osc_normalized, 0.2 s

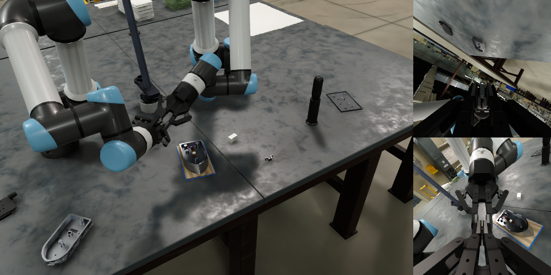R 468 -132 239, -69 62 -36, 71 50 -49, 2. L 436 -107 217, 35 -86 -37, 71 50 -49, 17. Camera 1306 -400 865, -70 36 -62, 49 87 -5

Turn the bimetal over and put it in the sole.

[0.000, 0.000, 0.000, 0.000, 0.000, 0.000, 1.00, 0.002, -0.003, 0.000, -0.003, -0.013, -0.001, 1.00]
